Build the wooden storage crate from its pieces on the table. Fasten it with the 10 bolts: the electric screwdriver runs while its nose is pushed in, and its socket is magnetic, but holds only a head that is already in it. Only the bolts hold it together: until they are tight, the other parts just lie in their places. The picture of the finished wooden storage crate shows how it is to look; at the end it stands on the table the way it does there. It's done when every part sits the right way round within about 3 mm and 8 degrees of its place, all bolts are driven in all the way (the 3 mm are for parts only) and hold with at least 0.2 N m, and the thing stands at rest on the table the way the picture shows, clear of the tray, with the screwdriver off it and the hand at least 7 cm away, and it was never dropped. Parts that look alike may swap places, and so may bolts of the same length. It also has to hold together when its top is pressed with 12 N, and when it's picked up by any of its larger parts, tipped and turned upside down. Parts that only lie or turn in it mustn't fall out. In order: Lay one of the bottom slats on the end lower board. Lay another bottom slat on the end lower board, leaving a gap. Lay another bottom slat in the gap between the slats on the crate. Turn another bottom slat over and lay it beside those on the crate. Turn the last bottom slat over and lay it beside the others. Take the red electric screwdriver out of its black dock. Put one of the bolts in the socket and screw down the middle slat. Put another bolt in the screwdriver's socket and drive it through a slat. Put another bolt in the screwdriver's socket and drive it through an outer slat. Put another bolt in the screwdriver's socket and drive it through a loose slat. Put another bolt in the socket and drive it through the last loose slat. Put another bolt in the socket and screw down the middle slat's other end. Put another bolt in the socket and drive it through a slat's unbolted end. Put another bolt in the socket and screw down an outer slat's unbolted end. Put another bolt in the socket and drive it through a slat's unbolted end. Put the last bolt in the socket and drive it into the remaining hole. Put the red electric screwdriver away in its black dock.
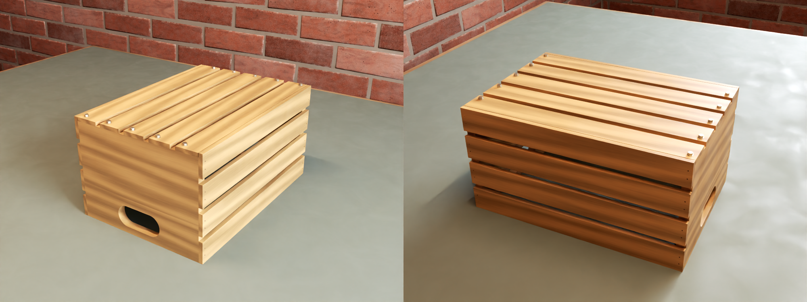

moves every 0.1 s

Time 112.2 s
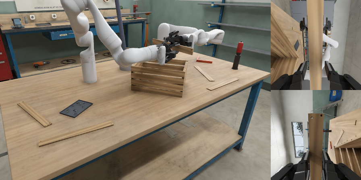C526 R552564510582500557500600500033e435506473 L541564536418500442500400501047e659574640

L500500500500500500460
L500499500500500500467
hold
hold
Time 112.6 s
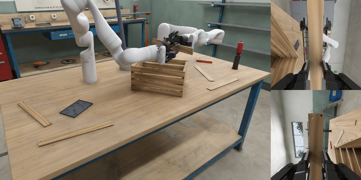C526 R552564510582500557500600500033e435506473 L541564536418500442500400501033e659574640

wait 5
R500500500500500500523
hold
hold
hold
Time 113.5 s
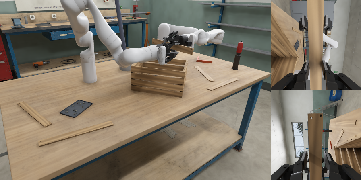C526 R552564510582500557500600500056e435506473 L541564536418500442500400501033e659574640

hold
hold
hold
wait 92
R498500499 L502500501
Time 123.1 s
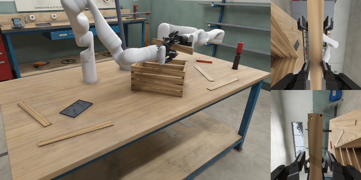C526 R552564510582500557500600500056e435506473 L541564536418500442500400501033e659574640

R494501496 L506500504
R488501492 L511500507
R484500489 L514500510
R477499483495501500500 L515498509503501499500
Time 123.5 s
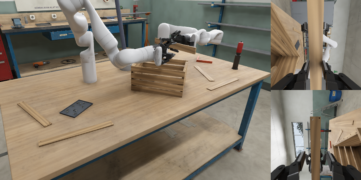C526 R547565507583501556500600499056e432506473 L546564539418500442500400500033e660576646

R469498476489502501500 L516494508508503498500
R461500469481502502500 L515490505512505497500
R458505466474501504500 L514489502515506496500
R457509464471500505500 L507490497518507495500
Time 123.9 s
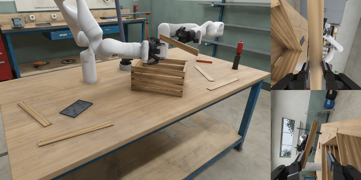C526 R530565494584520550495595469056e420494481 L552560541415514449494402481033e661561649

R457512464471499505500 L500492491521506494500
R457515464472498506500 L492494486523506492500
R458515464473496507500 L486495482525506490500
R459515464474495508500 L481497480526505488500
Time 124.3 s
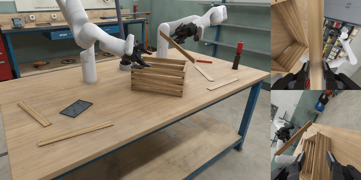C526 R514570481580543541490578438056e413483492 L550558536414537464482413454033e655532635

R460515464475494508500 L478499481525503486500
R461516464476492509500 L476501483523501484500
R461519466478491510500 L475502486522499483500
R461520467479491510500 L475504489520498481500
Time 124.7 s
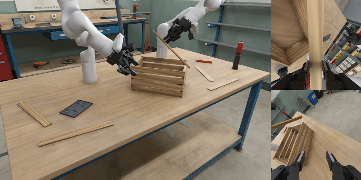C526 R495578465568567529491547412056e412479497 L539559529427567486463444426033e634505614

R461520467479490511500 L476507491518497480500
R461520466480489512500 L477510493516496480500
R462521467482488513500 L477514496514495479500
R461524467483487513500 L478517499511495478500
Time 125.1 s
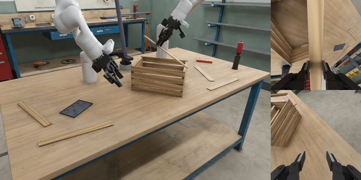C526 R478587451552584518500520402056e412478498 L530564527450587500456475414033e609491598

R462525467484486514500 L479519502508494477500
R462526467485485515500 L482521504506493477500
R463526467486485516500 L484523507503492477500
R465527469488484517500 L488526507501492478500
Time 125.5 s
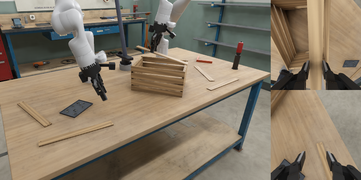C526 R461598437530595508520502402056e415481495 L522573529481598504461496408033e585484590

R469527472490484517500 L492527507499493480500
R474527477492485516500 L496526505498494485500
R477526480493487514500 L497524503498497491500
R483524484495490511500 L499521501498499496500
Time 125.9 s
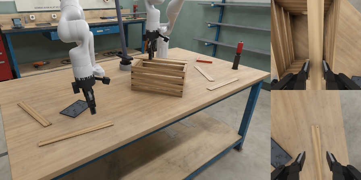C526 R450609428508600501539498408056e422486489 L521584530500600501468501405033e571483588

R488522488497493509500 L499517501
R494519493499495506500 L499510501
R498515496
R499510498
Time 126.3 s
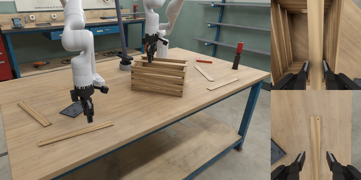C526 R447616425502600500545500411056e425490485 L520587531500600500468500405033e571484587

R500505500
hold
hold
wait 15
L500501500
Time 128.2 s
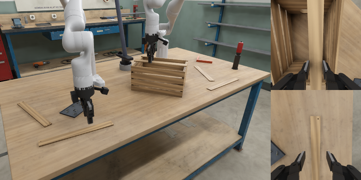C526 R447617425501600500545500411056e425491484 L520587531500600500468500405033e571484587

L499505500
L498509500
L498508500
L499504500
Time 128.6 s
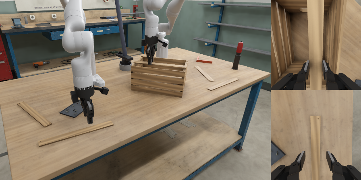C526 R447617425501600500545500411056e425491484 L520590531500600500468500405033e570485585

L500503500
L500503500
hold
L500500500
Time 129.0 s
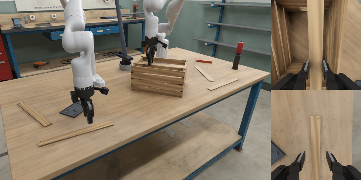C526 R447617425501600500545500411056e425491484 L520591531500600500468500405033e570485585

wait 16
L500500500500500500515
L500500500500500500510
hold
hold
hold
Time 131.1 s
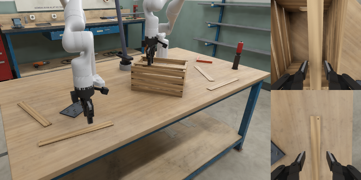C526 R447617425501600500545500411056e425491484 L520591531500600500468500405043e570485585

hold
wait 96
R500501500500500500492
R501508501
R501517502
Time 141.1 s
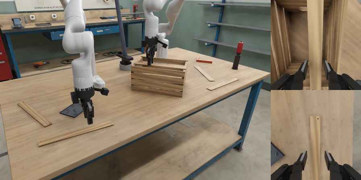C526 R447619425501600500545500410048e426491484 L520591531500600500468500405043e570485585

R502522503
R502520502
R502515501499500500500
R500511501
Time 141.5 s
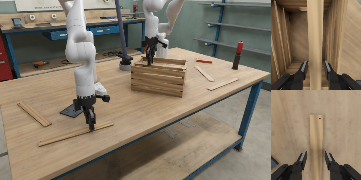C526 R448627426501600500545500410048e427495481 L520591531500600500468500405043e570485585

R501505499
R500505500
R500506500e504503498
R499505499
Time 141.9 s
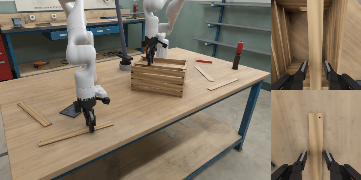C526 R448629426501600500544499410048e428496480 L520591531500600500468500405043e570485585

hold
R499501500
R500500500
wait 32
R500500500500500500460
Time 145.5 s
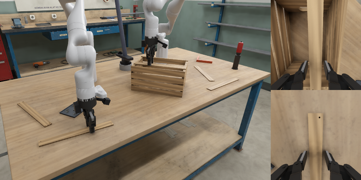C526 R448629426501600500545499410048e428496480 L520591531500600500468500405043e570485585

R500500500500500500460
R500500500500500500460
R500500500500500500462
hold
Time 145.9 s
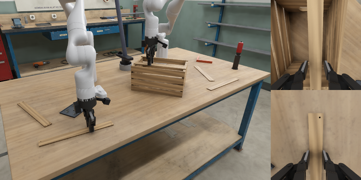C526 R448629426501600500545499410033e428496480 L520591531500600500468500405043e570485585

hold
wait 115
R500497500 L500493500
R500493500 L501484500
R500486499 L505473500500498500500e504493509
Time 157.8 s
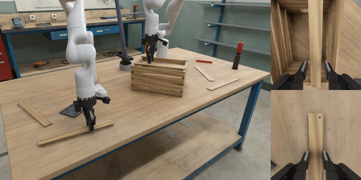C526 R448627426501600500545499410033e428495480 L520586531500600500468500405043e570484586

R500482500 L513467500500496500500
R504473507500495500500 L528469500500492500500
R510465516500489500500 L540476501501489500513
R518463527500483500500 L551489503501488500500
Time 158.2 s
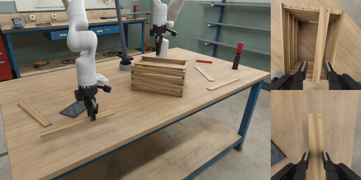C526 R450617429502600499551499414033e427489486 L531576531500600500478500402044e575479594

R522468536501477501500 L552497504500488500500
R525473541501474501500 L553504505500488500500
R525474541500475500500 L553507504501488500500
R527476542500476500500 L553510504501489500500
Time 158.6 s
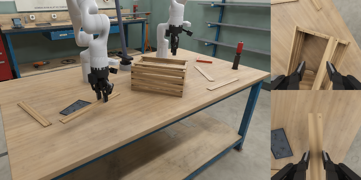C526 R460604445501600500578499438033e427478499 L553576532500600500496500400056e585476602

R528477543501476500500 L550512503500489500500
R528479545501477500500 L549514504500489500500
R528481545501478500500 L550515504500490500500
R528482545501478500500 L550518504500490500500e523506507
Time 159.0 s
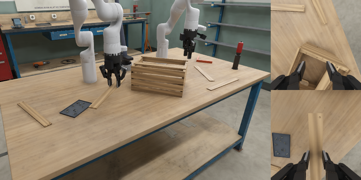C526 R473594466501600500596499472033e428470511 L577583534500600500513500401056e593477606

R527483543500478500500 L549519504500489500500
R527484543500478500500 L547520503500490500500
R529484544501478500500 L547520502500490499500
R529485545501478500500 L547522503500489499500
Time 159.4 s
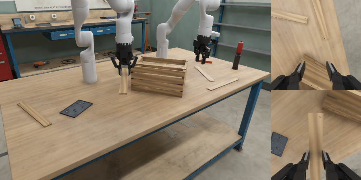C526 R484588483501600501600499501033e430466520 L595590535500600501527501404056e602481607

R528486545500478500500 L546522504499489500500
R527488546500478500500 L546523504499490500500
R527489546501478500500 L545523503500490500500
R527490545501477500500 L541523502500490500500
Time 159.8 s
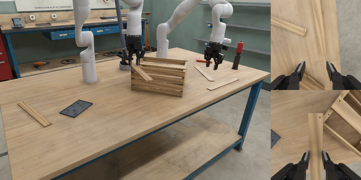C526 R497582505500600501593499537033e432464526 L617601536499600500543501410056e611487607

R528490544500477500500 L537523504500490499500
R528491545500477500500 L531523503500491499500
R528492547500477500500 L527522502500492499500
R529493547500476500500 L521520502499494500500
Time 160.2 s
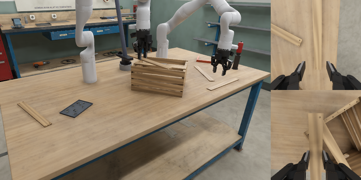C526 R509578524500600501574499567033e438464528 L630611537500600501554501416056e618493605

R529495547500475500500e525505501 L515518502499496500500
R528499544501476500500 L509515501
R525502542500477500500 L505513500500499499500
R523505536500480500500 L502508500
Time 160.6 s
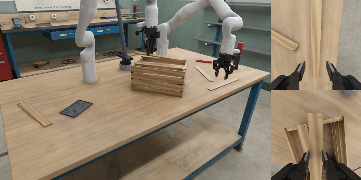C526 R520578542499600501546499589033e449467527 L634617538500600500557500418056e621497604

R520507531500483499500
R514512521500488499500
R509516515500493499500
R504516507
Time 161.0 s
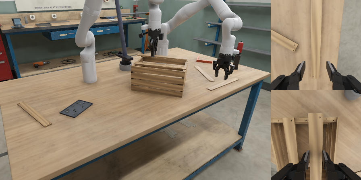C526 R526584551499600501532500595033e459471526 L634618538500600500557500418056e621497604

R502513502
R500507500
R500503500
R500500500500500500500
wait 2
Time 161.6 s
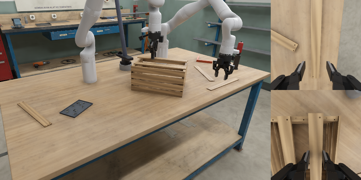C526 R526587551499600501532499595033e461472526 L634617538500600500557500418056e621497604

hold
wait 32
R501503500
R502507500500499500500
R501508500
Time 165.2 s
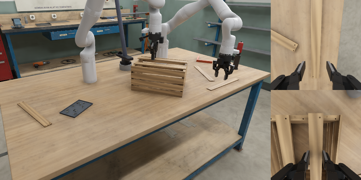C526 R526589551499600501532499595033e462473525 L634617538500600500557500418056e621497604

R501505500
R500503501
R499503500
R500502500
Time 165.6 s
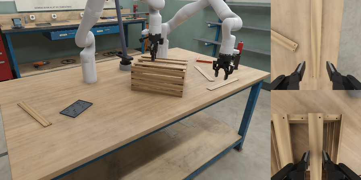C526 R526590551499600501532499595033e463473525 L634617538500600500557500418056e621497604

hold
R500500500
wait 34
R500500500500500500515
R500500500500500500510
hold
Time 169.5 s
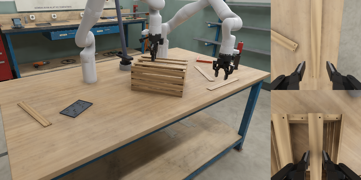C526 R527590551499600501532499595038e463473525 L634617538500600500557500418056e621497604

hold
hold
hold
hold
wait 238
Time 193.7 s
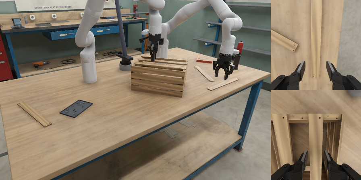C526 R527590551499600501532499595043e463473525 L634617538500600500557500418056e621497604

L500501500500500500492
L500507500
L499516500500501500500
L499522500500502500500
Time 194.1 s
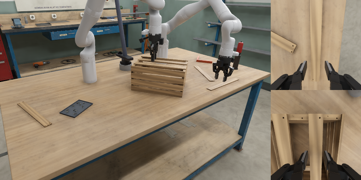C526 R527590551499600501532499595043e463473525 L633622538500600500556500417048e621498603

L499522500500502500500
L500518500
L499514500
L500510500
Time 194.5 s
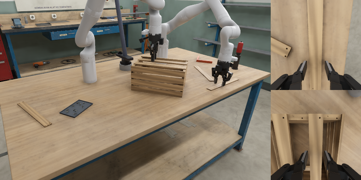C526 R527590551499600501532499595043e463473525 L633629538500600500555500417048e623502600

L500507500
L500503500
hold
hold
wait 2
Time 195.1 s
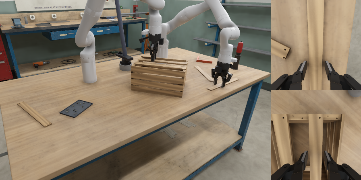C526 R527590551499600501532499595043e463473525 L633630538500600500555500417048e623503600

hold
hold
hold
hold
hold
hold
hold
hold
hold
hold
hold
hold
hold
hold
hold
L500499500
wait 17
L500500500500500500460
L500500500500500500460
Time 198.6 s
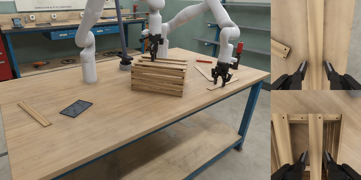C526 R527590551499600501532499595043e463473525 L633630538500600500555500417048e623503600

L500500500500500500460
L500500500500500500460
L500500500500500500490
L500500500500500500490
L500500500500500500490
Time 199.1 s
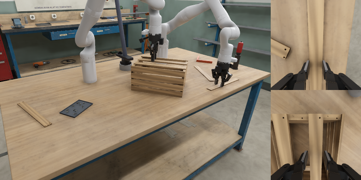C526 R527590551499600501532499595043e463473525 L633630538500600500555500417033e623503600

hold
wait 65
R500495500 L500498500e503501503
R499486500 L500493500
R494478496500504500500 L501488500
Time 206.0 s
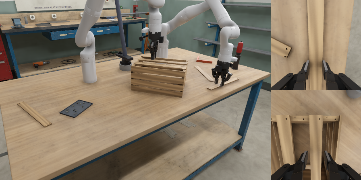C526 R526586551499600501532499595043e462472525 L633628538500600500555500416033e624503601

R484475489500510500500 L501483499
R474479480500519500500 L497474499500501500500
R465486474500528500500 L492463498500503500500
R459494469501533500500 L485456499500506500500
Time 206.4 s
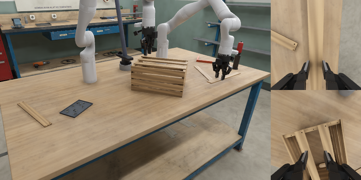C526 R514579542500600501561500579043e447465530 L631616537500600499552499415033e621497604

R458497470501533500513 L477456501501508501500
R457499469500532501500 L470458502501509500500
R458500469500531500500 L465460501501510500500
R457502468500530500500 L462464501501511500500
